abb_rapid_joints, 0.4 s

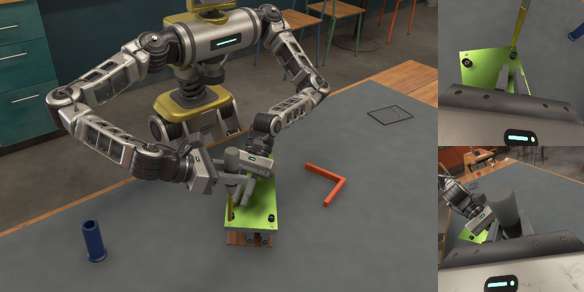R joints 62 74 -66 91 -30 55 -79, 497 -267 226, 35 87 -34, 93 -37 0, 33. L joints 61 -2 -78 80 -133 50 16, 457 -223 92, 31 -67 -67, -91 -42 0, 13. Torso joints 358. Base. Camera 998 -710 785, -64 50 -59, 61 79 1
T_ROB_R: MoveAbsJ [62.3,74.2,-65.9,90.6,-30.4,54.8,-78.7], vmax, fine, tool0;
T_ROB_R: g_MoveTo 33.0;
T_ROB_L: MoveAbsJ [60.6,-1.8,-77.9,80.1,-133.1,49.6,15.5], vmax, fine, tool0;
T_ROB_L: g_MoveTo 12.6;
Set_torso [358.4];
Set_base [0.0,0.0,0.0];

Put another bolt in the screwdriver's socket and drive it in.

T_ROB_R: MoveAbsJ [62.0,74.1,-65.9,90.6,-30.4,54.7,-78.9], vmax, fine, tool0;
T_ROB_R: g_MoveTo 23.1;
T_ROB_L: MoveAbsJ [60.6,-1.8,-77.9,80.2,-133.1,49.6,15.6], vmax, fine, tool0;
Set_base [-0.1,0.0,0.0];
